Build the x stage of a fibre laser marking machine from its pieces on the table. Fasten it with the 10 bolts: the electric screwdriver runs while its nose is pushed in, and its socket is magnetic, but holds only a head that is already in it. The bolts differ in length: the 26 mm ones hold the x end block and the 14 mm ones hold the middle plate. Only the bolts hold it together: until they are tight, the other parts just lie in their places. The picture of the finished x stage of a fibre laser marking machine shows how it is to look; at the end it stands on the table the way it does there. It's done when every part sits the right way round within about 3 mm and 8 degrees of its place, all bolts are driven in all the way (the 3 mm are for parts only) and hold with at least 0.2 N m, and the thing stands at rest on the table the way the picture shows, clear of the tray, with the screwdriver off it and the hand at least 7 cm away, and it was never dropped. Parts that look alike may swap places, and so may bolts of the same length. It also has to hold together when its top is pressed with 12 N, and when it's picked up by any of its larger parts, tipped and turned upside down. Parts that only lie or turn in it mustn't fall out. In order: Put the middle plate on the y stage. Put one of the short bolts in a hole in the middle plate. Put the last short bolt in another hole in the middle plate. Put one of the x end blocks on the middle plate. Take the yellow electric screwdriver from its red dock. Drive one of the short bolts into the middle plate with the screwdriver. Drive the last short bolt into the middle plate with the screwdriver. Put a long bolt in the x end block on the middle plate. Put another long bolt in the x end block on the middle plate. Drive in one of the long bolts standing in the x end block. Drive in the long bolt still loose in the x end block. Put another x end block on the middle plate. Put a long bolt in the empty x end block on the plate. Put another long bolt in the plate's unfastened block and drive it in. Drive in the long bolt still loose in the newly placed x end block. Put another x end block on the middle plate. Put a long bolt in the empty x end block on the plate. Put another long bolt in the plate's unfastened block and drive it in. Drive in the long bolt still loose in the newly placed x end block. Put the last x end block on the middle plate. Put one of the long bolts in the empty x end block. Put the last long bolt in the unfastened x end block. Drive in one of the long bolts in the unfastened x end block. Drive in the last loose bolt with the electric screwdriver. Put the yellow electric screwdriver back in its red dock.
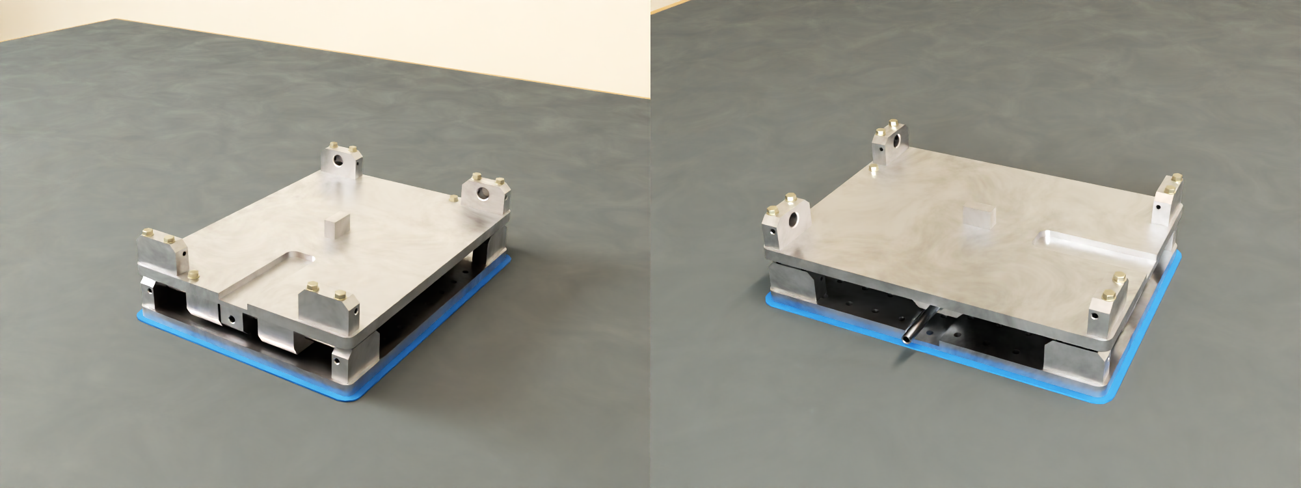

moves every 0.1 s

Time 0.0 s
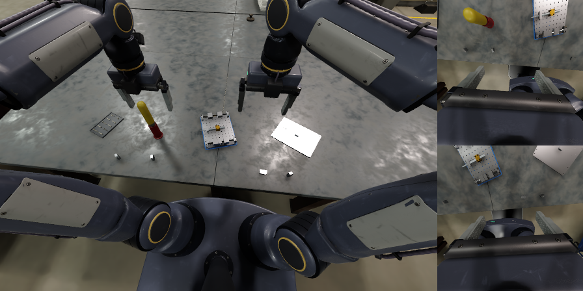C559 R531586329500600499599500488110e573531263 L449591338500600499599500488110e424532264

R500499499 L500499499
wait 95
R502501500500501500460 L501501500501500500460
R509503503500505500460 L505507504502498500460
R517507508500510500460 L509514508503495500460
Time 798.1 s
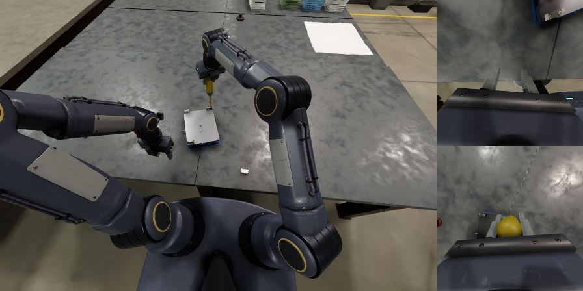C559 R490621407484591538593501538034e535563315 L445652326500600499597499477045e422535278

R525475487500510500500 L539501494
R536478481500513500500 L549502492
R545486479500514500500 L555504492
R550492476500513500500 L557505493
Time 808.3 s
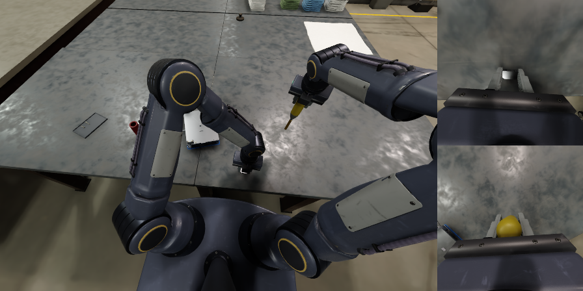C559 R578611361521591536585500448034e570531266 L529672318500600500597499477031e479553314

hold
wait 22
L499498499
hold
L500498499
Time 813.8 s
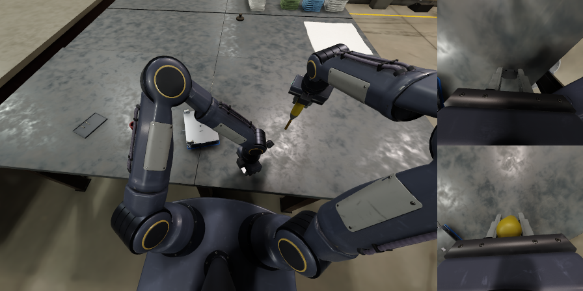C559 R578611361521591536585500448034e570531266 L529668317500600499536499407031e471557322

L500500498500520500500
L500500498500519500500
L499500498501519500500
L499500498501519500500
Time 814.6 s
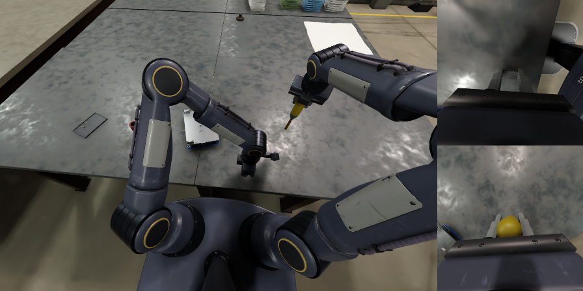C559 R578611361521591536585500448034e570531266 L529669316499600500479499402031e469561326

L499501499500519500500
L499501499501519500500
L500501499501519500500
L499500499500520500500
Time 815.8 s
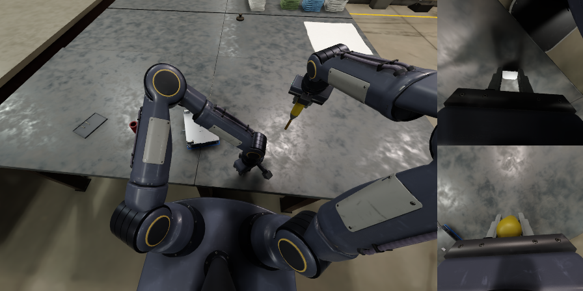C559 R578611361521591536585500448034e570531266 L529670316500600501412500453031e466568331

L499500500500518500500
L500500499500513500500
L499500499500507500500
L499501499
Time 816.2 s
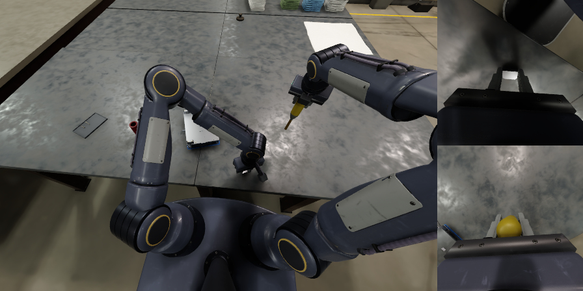C559 R578611361521591536585500448034e570531266 L529671316500600501404500470031e466569332

hold
L499501499
hold
hold
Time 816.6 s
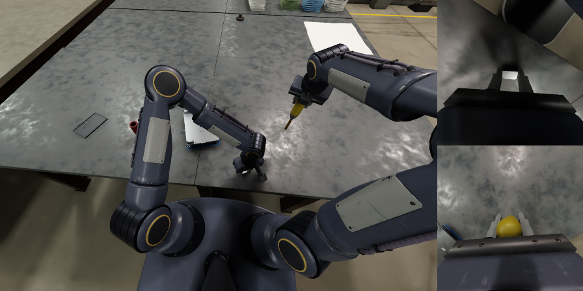C559 R578611361521591536585500448034e570531266 L529671316500600501404500471031e466570332

L500500499
hold
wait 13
L499500500501501499500
L499501500
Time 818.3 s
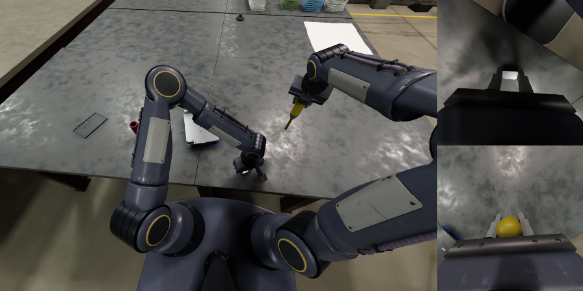C559 R578611361521591536585500448034e570531266 L529671316500600501404500471031e466570332

L499502500
L499502499
hold
hold
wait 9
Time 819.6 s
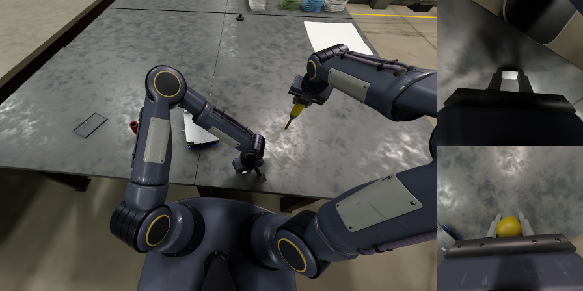C559 R578611361521591536585500448034e570531266 L529672316500600501404501471031e466570332

hold
hold
hold
L499500499500500500515
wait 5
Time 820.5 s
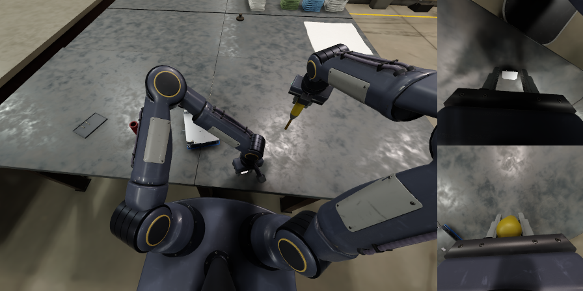C559 R578611361521591536585500448034e570531266 L529672316500600501404501471046e466570332

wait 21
L500498499499500499500
L500496500496500498500
L499494500493500498500
L499493500489500497500
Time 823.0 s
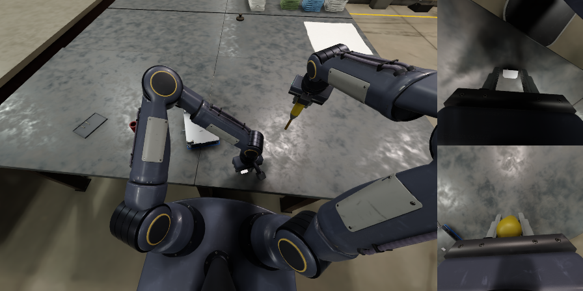C559 R578611361521591536585500448034e570531266 L529671316502600496404501471046e463571333

L500493499485500496500
L500493499484500495500
L499493499484500495500
L499493499484500495500
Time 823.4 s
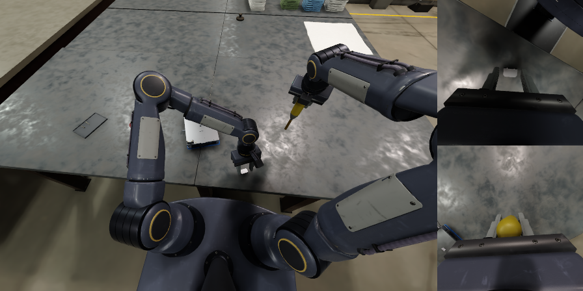C559 R578611361521591536585500448034e570531266 L529668316508596474404500471046e454579338

L499493500483500495500
L499493500483500495500
L499494501484501495500
L498496501484501495500e487531507
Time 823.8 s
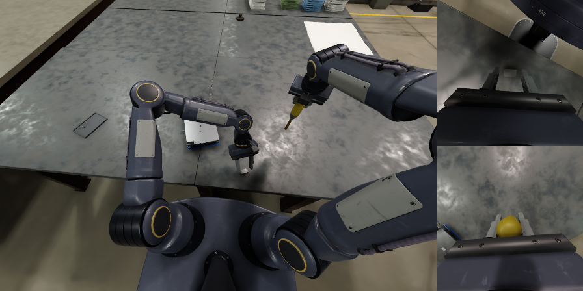C559 R578611361521591536585500448034e570531266 L529665317514586451404500472046e447589341

L498499501484500495500
L498503500485500495500
L499504499487500496500
L500504499492500498500
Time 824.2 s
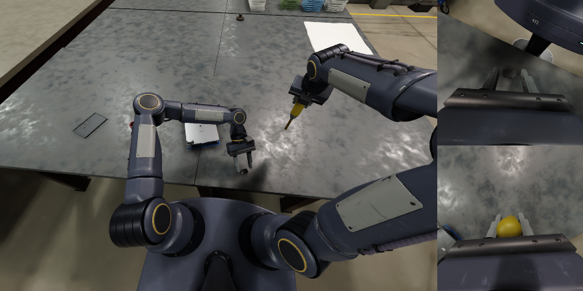C559 R578611361521591536585500448034e570531266 L528666317520572434404500472046e443602343

L500503499
hold
hold
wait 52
L500500499
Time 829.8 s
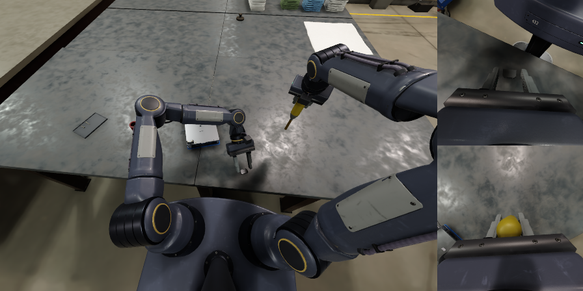C559 R578611361521591536585500448034e570531266 L529667317520570432404500472046e443603343

L500504499
L500507498
L500506499
L500504500
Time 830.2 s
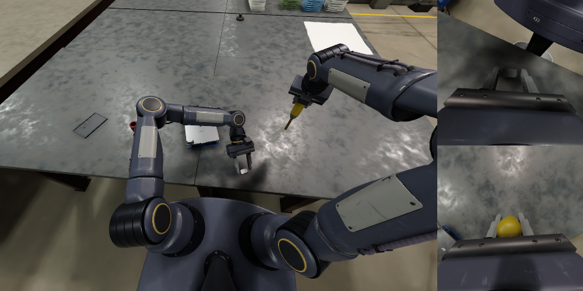C559 R578611361521591536585500448034e570531266 L529669317520570432404500472046e443605344

hold
L500501499
L500500499500500500474
hold
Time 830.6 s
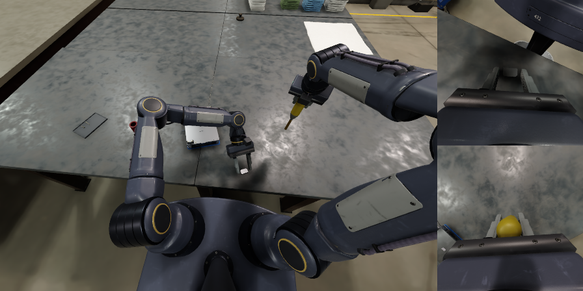C559 R578611361521591536585500448034e570531266 L529670317520570432404500472046e444605344

hold
hold
hold
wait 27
L499497499502500500500
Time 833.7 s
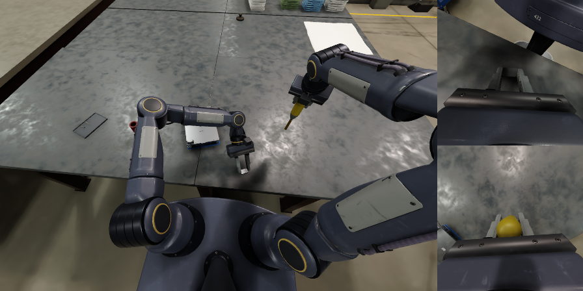C559 R578611361521591536585500448034e570531266 L529670317520570432404500472031e444605344

L498490499504500501500
L496483501508501502500
L493481506513501504500
L489483512517501505500
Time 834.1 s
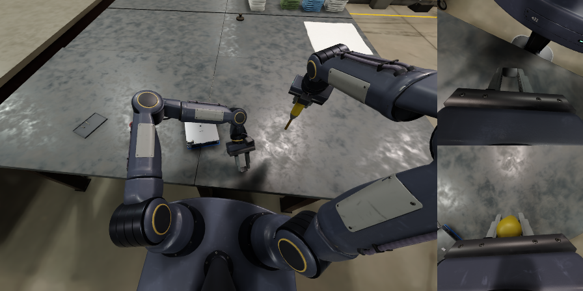C559 R578611361521591536585500448034e570531266 L527665318517578440404500473031e443596342

L487487515518501505500
L486489516517502505500
L485491516517502506500e498472490
L484491516518501506500
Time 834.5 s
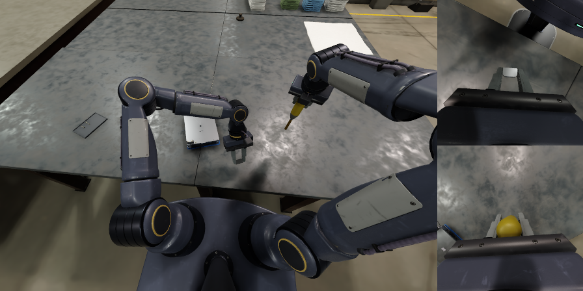C559 R578611361521591536585500448034e570531266 L522660325510592462403500475031e442582338

L485492516519501505500
L485493517519501505500
L484494517518502505500
L483495517518502505500
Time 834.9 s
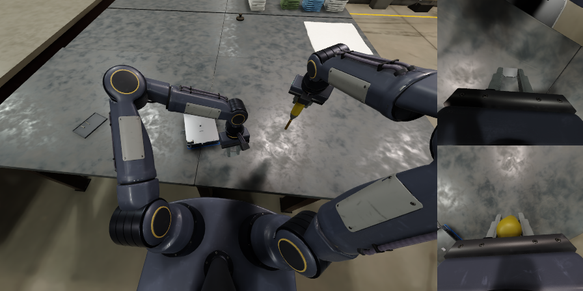C559 R578611361521591536585500448034e570531266 L515657333502599488403499476031e442570333

L484495517518501504500
L484496518518501505500
L484496518518501505500e502485490
L484497518519501504500
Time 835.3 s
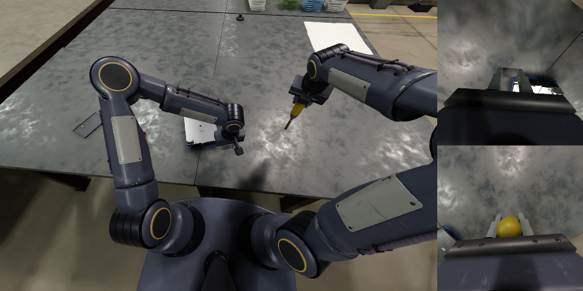C559 R578611361521591536585500448034e570531266 L509656341496599514402499478031e442561327

L483498518519501504500
L483498518519501504500
L484499517518501504500
L484501517518502504500
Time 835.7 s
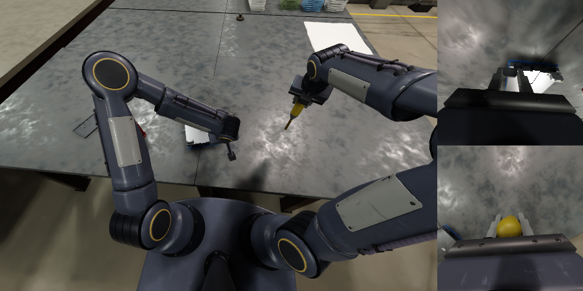C559 R578611361521591536585500448034e570531266 L502655349491591541402500479031e444556323

L485504516518502504500
L487507513519501504500
L493508506518501504500e521512511
R500498499 L498507501515501503500
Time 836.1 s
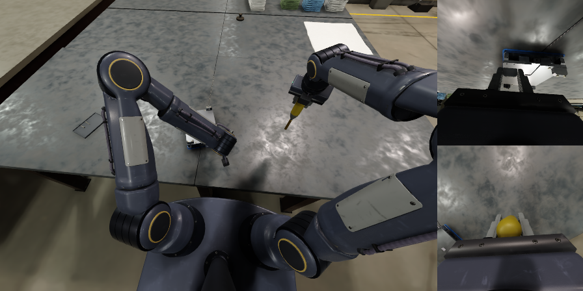C559 R578611361521591536585500448034e570531266 L497658354487577563402499481031e450558325

L499505499509501502500
L500503499
hold
hold
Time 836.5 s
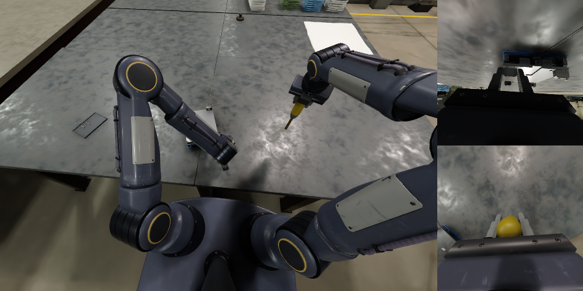C559 R578611361521591536585500448034e570531266 L497660354487571569402499482031e454561327

hold
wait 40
L499500499
L499501499
L499502499
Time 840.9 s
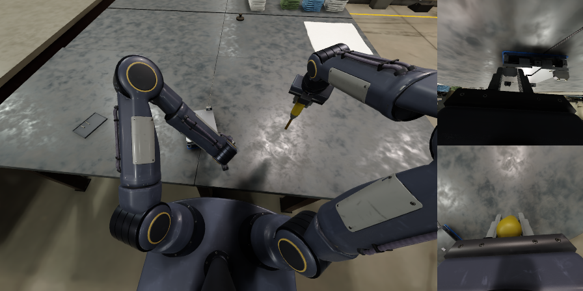C559 R578611361521591536585500448034e570531266 L497660354487571569402499482031e454561327

L499502500
L500502500
hold
L500500499
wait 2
